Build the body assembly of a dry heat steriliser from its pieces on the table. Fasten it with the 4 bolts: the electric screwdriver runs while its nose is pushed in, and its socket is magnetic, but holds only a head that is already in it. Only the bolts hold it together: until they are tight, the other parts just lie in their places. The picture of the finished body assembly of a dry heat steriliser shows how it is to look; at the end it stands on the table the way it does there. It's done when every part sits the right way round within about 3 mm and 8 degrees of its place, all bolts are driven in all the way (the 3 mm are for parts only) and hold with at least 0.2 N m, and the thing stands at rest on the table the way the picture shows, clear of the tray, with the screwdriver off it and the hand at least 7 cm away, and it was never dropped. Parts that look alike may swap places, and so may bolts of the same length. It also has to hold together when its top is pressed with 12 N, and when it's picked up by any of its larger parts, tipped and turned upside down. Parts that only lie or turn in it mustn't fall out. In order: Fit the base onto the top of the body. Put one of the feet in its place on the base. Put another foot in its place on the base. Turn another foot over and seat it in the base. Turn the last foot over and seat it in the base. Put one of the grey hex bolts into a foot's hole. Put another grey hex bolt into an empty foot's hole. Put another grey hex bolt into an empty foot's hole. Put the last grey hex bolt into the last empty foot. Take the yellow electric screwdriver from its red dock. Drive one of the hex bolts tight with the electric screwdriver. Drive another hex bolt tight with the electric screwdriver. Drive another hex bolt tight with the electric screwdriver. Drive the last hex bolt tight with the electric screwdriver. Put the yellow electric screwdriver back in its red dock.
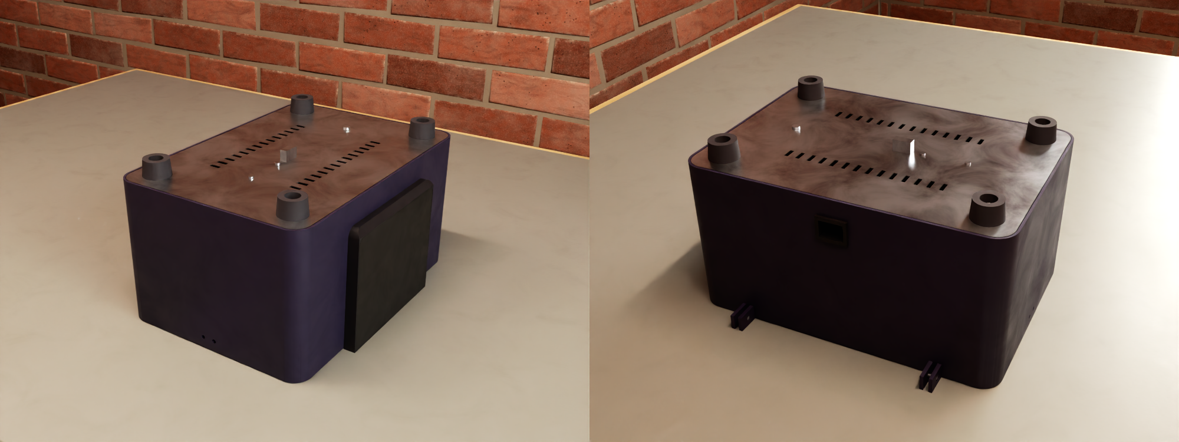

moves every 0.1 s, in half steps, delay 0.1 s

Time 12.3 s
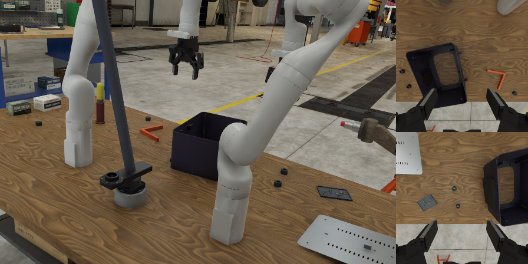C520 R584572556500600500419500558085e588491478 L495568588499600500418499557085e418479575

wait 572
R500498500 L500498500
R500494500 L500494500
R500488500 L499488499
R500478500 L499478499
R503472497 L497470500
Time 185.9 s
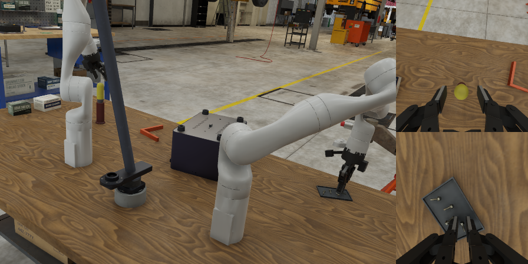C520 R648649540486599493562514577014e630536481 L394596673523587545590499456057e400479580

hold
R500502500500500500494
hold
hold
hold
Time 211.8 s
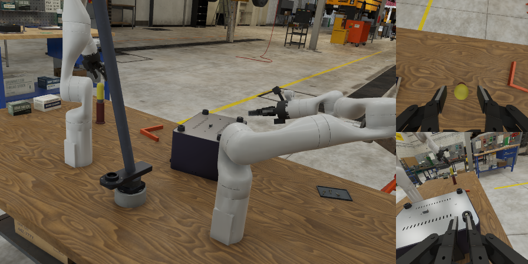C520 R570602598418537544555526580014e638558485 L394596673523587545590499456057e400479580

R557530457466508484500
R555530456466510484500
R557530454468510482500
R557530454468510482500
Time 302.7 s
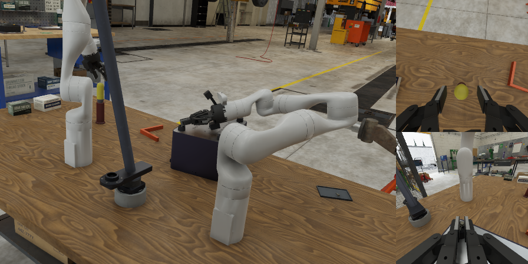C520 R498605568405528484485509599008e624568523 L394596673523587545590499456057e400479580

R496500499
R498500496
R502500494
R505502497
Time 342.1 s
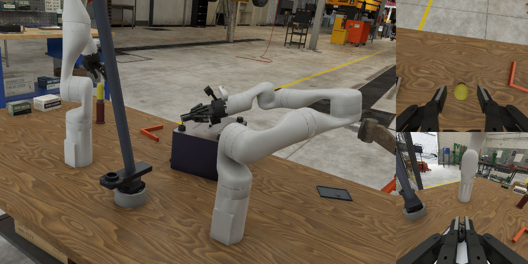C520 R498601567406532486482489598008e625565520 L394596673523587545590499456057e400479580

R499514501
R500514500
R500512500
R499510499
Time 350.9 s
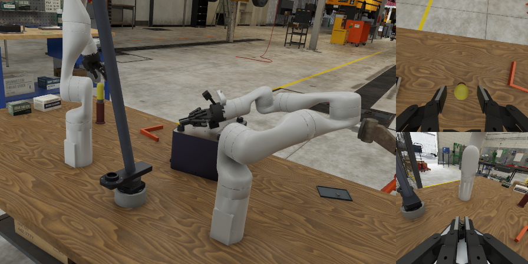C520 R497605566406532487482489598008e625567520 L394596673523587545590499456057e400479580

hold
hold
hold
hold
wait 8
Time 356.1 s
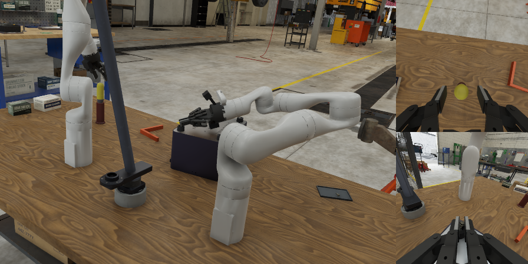C520 R497605566406531486482489598008e625568520 L394596673523587545590499456057e400479580

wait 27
R501500501
hold
R503500503
hold
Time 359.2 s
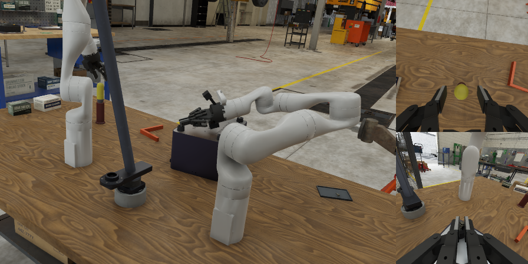C520 R497605567406531486482489598008e625568520 L394596673523587545590499456057e400479580

hold
hold
hold
hold
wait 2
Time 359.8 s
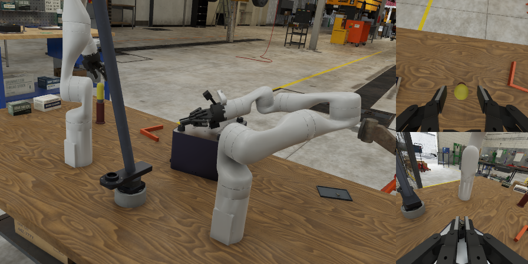C520 R497605567406531487482489598008e625568520 L394596673523587545590499456057e400479580

hold
hold
hold
hold
hold
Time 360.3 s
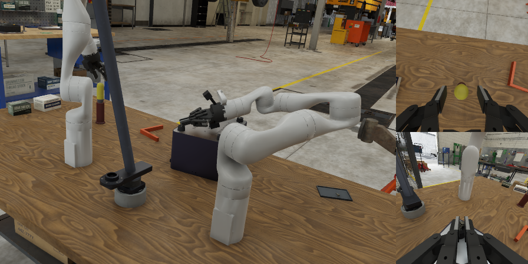C520 R497605567406531487482489598008e625568520 L394596673523587545590499456057e400479580

hold
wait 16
R500500500500500500514
R500500500500500500507
hold
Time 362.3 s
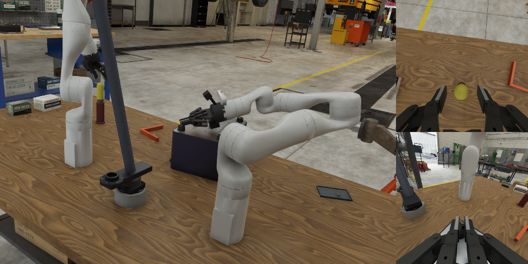C520 R497605567406531487482489598010e625568520 L394596673523587545590499456057e400479580

hold
hold
hold
hold
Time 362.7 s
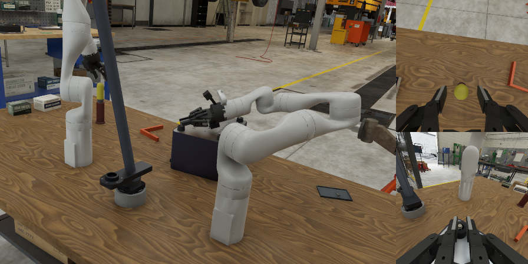C520 R497605567406531487482489598015e625568520 L394596673523587545590499456057e400479580

hold
hold
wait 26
R499502499
hold
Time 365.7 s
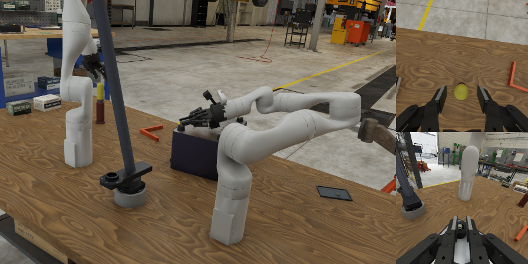C520 R497605567406531487482489598015e625568520 L394596673523587545590499456057e400479580

R501502499
R501502499
R501502499
R501502499
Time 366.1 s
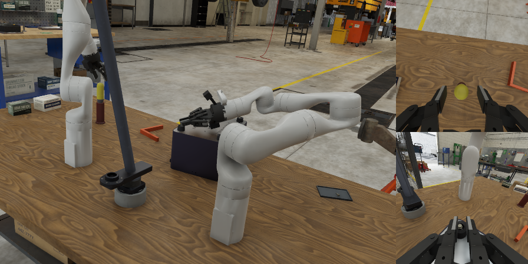C520 R497605567406531486482489598015e626568520 L394596673523587545590499456057e400479580

R500502497
hold
R501502499
hold
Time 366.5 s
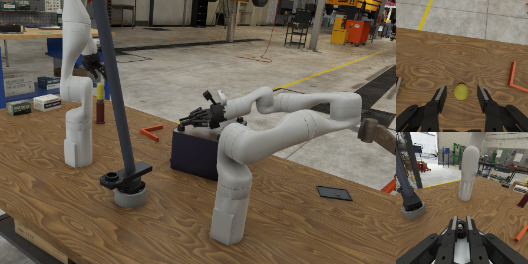C520 R497605566406531487483489598015e626568520 L394596673523587545590499456057e400479580

hold
R501502499500500500500
hold
hold
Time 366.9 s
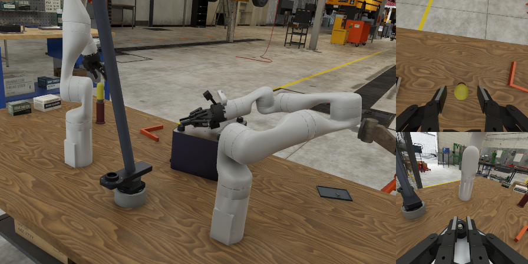C520 R498605566406531487483489598015e626568520 L394596673523587545590499456057e400479580

hold
hold
hold
hold
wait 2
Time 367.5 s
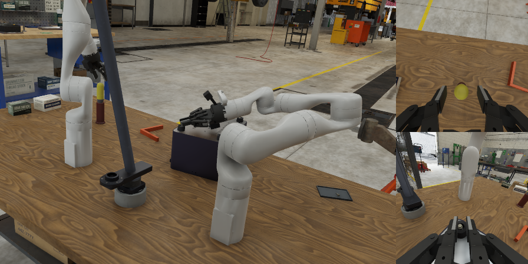C520 R498605566406531487483489598015e626568520 L394596673523587545590499456057e400479580

hold
hold
hold
hold
hold
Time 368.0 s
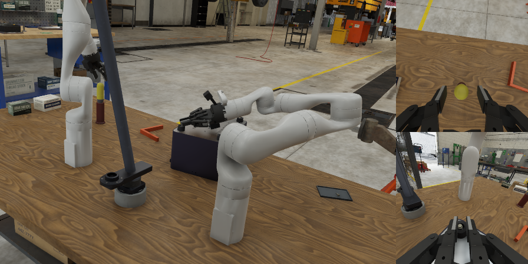C520 R498605566406531487483489598015e626568520 L394596673523587545590499456057e400479580

hold
hold
hold
hold
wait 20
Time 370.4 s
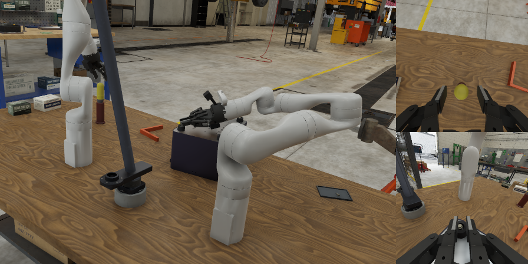C520 R498605566406531487483489598015e626568520 L394596673523587545590499456057e400479580

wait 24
R500500500
R500496500
R500486500
R500472500
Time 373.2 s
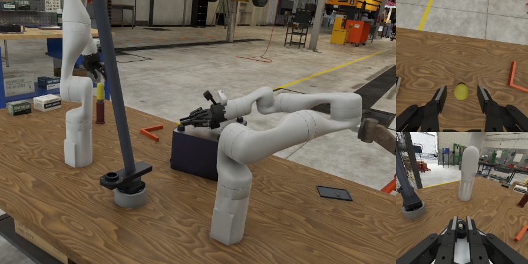C520 R498605566406531487483489598015e626567520 L394596673523587545590499456057e400479580

R501464501499500499500
R506464500494502498500
R513470498488504495500
R522480493481508491500
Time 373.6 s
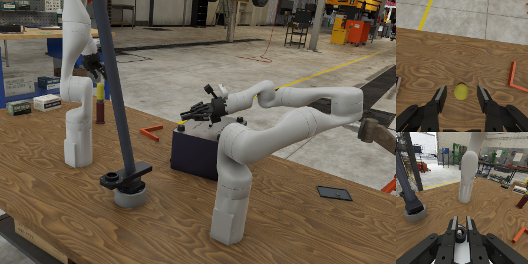C520 R498598566406532487484492598015e625560518 L394596673523587545590499456057e400479580

R528492493475510489500
R535500491471512488500
R538502491467514486500
R538502491467516486500
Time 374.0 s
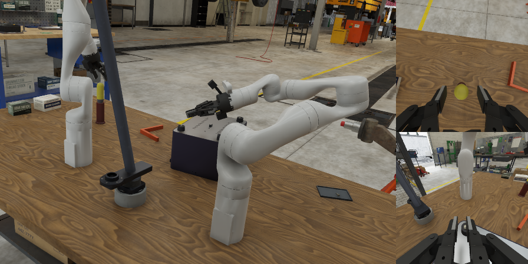C520 R505596565408537488492512599015e625550512 L394596673523587545590499456057e400479580

R536504492468514485500
R538506491468514485500
R538504491468516485500
R538504491469518486500
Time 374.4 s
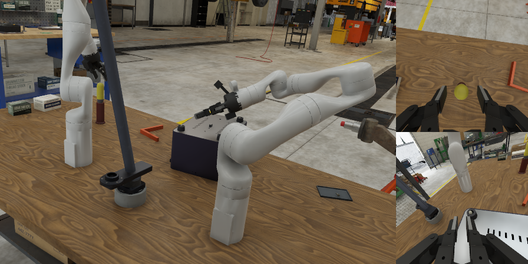C520 R513597563411544488505536593015e624539507 L394596673523587545590499456057e400479580

R536504489469518486500
R538504491469518486500
R536504492469518486500
R536504492469518486500
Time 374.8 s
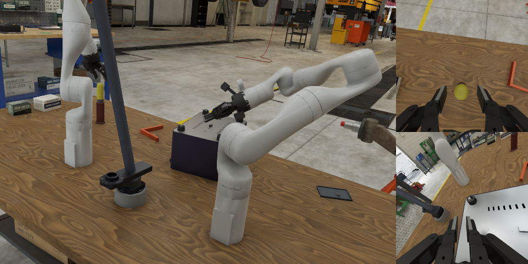C520 R521598561414550490522554581015e621530502 L394596673523587545590499456057e400479580

R538504491469520486500
R541504493469520486500
R541504493469520486500
R539504492471520485500
